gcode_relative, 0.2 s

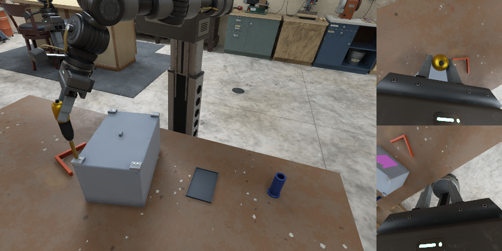R 468 -333 358, 11 21 -97, -19 -96 -23, 39. L 801 155 359, 43 -22 -87, -47 -89 -1, 34. Base. Camera 1058 660 678, -72 -38 -58, -50 87 5

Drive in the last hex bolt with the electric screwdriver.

T2 G91 G1 X0.0 Y0.0 Z0.0 A0.0 B0.0 C0.0 S0.0
